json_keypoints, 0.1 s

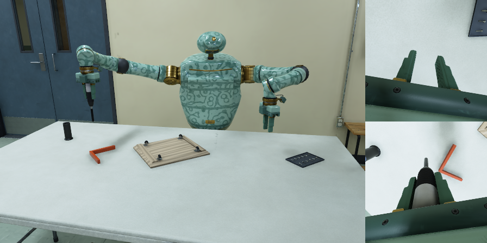R 488 -622 274, 0 0 -100, 26 97 0, 31. L 541 270 123, 1 0 -100, 95 31 1, 36. Base. Camera 1857 -48 578, -95 -7 -30, -7 100 -2
{"right": {"points": [487.5, -621.4, 394.1, 481.4, -646.5, 274.1, 494.5, -597.2, 274.0]}, "left": {"points": [539.6, 269.8, 243.0, 567.4, 278.3, 123.2, 514.4, 260.9, 122.7]}, "base": [0.0, 0.0, 0.000]}

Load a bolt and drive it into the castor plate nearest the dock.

{"right": {"points": [487.0, -621.9, 394.8, 485.0, -631.8, 274.8, 490.2, -612.4, 274.8]}, "left": {"points": [539.1, 269.4, 243.3, 567.1, 277.8, 123.7, 514.1, 260.5, 123.0]}, "base": [14.0, 19.4, -0.008]}
